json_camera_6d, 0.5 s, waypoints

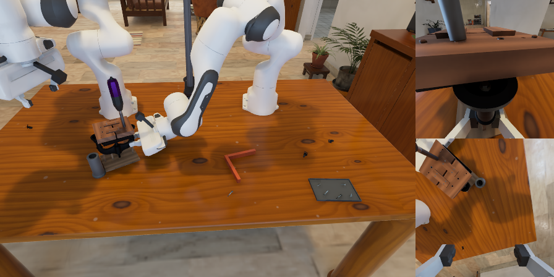R -472 -125 691, -1 77 64, -28 61 -74, 80. L -293 10 945, -93 35 -14, -34 -58 74, 16. Camera 669, 1 -78 -63
{"right": {"position": [-0.472, -0.125, 0.691], "rotation": [0.959, 0.185, -0.214, -0.282, 0.608, -0.742], "gripper": 0.080}, "left": {"position": [-0.293, 0.010, 0.945], "rotation": [-0.177, -0.733, -0.657, -0.336, -0.583, 0.740], "gripper": 0.016}}

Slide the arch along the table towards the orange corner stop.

{"right": {"position": [-0.472, -0.125, 0.691], "rotation": [0.959, 0.185, -0.214, -0.282, 0.608, -0.742], "gripper": 0.080}, "left": {"position": [-0.289, 0.007, 0.948], "rotation": [-0.171, -0.732, -0.660, -0.319, -0.592, 0.740], "gripper": 0.010}}
